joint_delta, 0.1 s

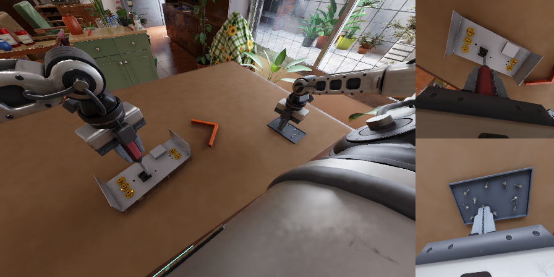R joints 32 94 -63 85 -84 59 74, 300 -580 15, 0 0 -100, -99 -11 0, 2. L joints 95 18 -91 103 -86 89 109, 385 10 173, 0 0 -100, 41 -91 0, 28. Torso joints 369. Base. Head -33 50. Camera 104 -42 477, 54 -35 -77, -55 -84 0

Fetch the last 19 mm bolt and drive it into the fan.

R497493497493499495498499 L478500510500483507500472 T505 B500500500 E501500
